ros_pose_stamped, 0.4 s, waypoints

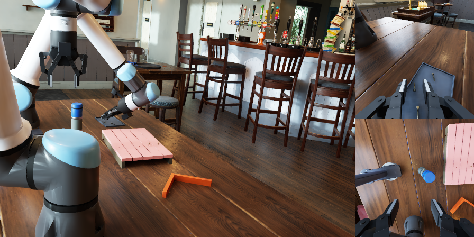R 126 -60 1044, 0 0 -100, 98 -17 0, 64. L 426 351 803, -44 70 -56, 85 53 0, 32. Camera -118 -1096 1239, 52 81 -27, 85 -52 10
right_pose: {position: {x: 0.1255, y: -0.0602, z: 1.0438}, orientation: {x: 0.766, y: 0.642, z: 0.000, w: 0.003}}
right_gripper: {position: 0.0641}
left_pose: {position: {x: 0.4258, y: 0.3507, z: 0.8026}, orientation: {x: -0.429, y: -0.771, z: -0.227, w: 0.412}}
left_gripper: {position: 0.0325}

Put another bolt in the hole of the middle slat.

right_pose: {position: {x: 0.1257, y: -0.0602, z: 1.0440}, orientation: {x: 0.766, y: 0.642, z: 0.000, w: 0.002}}
left_pose: {position: {x: 0.4258, y: 0.3515, z: 0.8016}, orientation: {x: -0.430, y: -0.771, z: -0.227, w: 0.411}}
left_gripper: {position: 0.0135}
